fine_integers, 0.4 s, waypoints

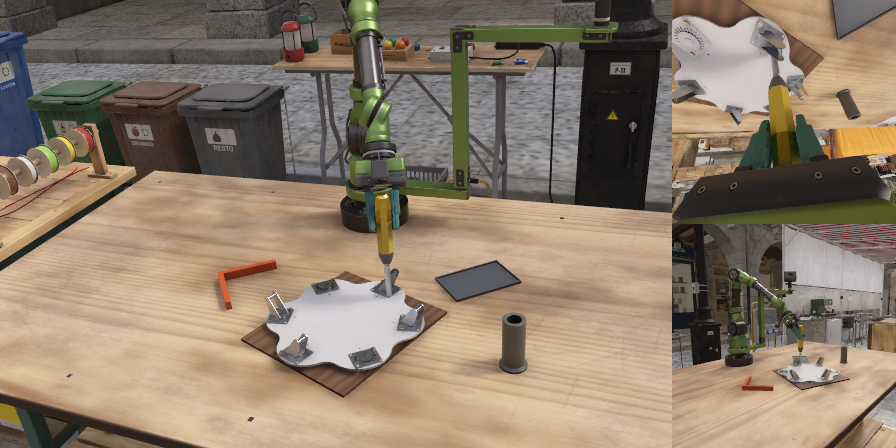R 356 163 183, 56 22 -80, -36 93 0, 34. Camera 1436 589 783, -80 -39 -45, -39 92 -10
35646,16328,18260,-4594,24637,1592,3395

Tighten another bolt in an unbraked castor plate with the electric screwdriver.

35573,16257,17860,-4568,24631,1603,32
